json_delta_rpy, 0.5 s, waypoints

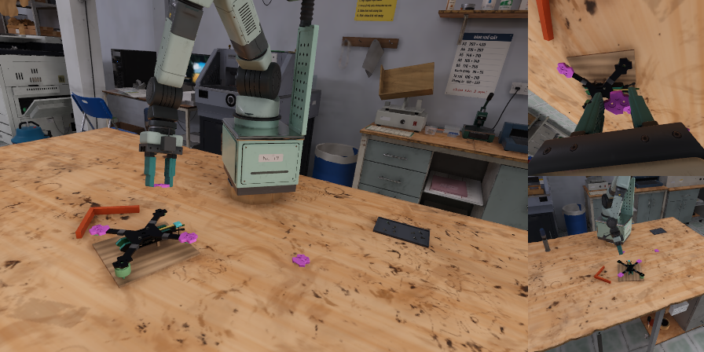R 312 190 899, 10 34 -94, -88 -41 -24, 40. Camera 286 953 1220, -29 -88 -37, -96 29 7

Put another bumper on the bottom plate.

{"arm": {"position": {"x": -0.6, "y": -16.1, "z": -39.2}, "rotation": {"roll": -0.8, "pitch": -0.3, "yaw": -1.4}, "grip": 0.33}}
